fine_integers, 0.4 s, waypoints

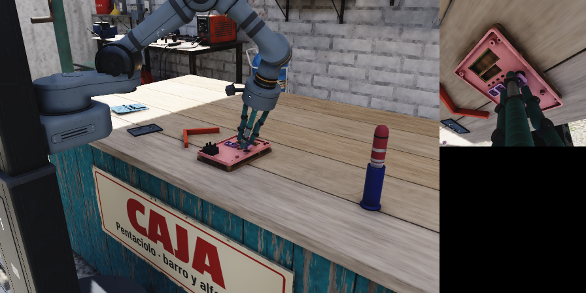R 468 -285 816, 1 34 -94, -2 -94 -34, 27. Base. Camera -368 -955 1242, 68 63 -38, 67 -74 -2
46849,-28521,81604,-27917,359,-56,2738,0,0,0

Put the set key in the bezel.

46836,-28530,80940,-27909,586,-14,2042,0,0,0
